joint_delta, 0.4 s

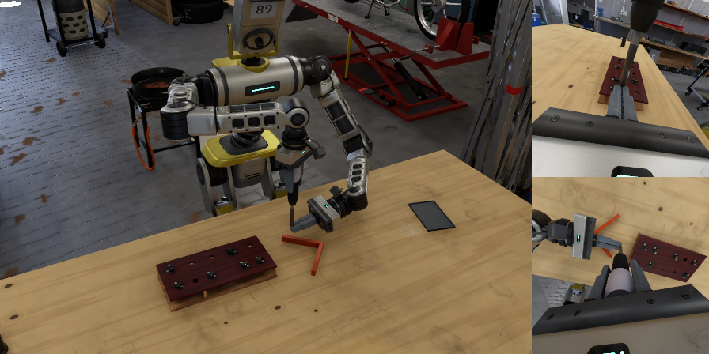R joints 101 24 -91 94 -80 93 40, 445 -61 1036, 1 0 -100, 50 -87 0, 34. L joints 30 21 -45 82 -70 54 -80, 444 -51 883, 0 -98 -19, -100 0 1, 1. Torso joints 417. Base. Camera 1428 -606 1794, -76 36 -55, 42 91 0

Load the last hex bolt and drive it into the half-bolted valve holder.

R498502499506497496504491 L498501500502500499499517 T502 B500500500
